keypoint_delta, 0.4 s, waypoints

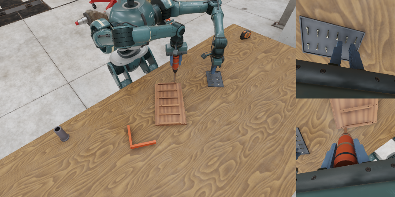R 112 669 819, 1 100 0, -100 1 -6, 36. L 368 811 893, 0 100 0, 9 0 100, 17. Base. Camera 851, -5 76 64, 100 7 0

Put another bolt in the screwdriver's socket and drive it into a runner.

R500502500463501498536500502 L500500500 B500500500
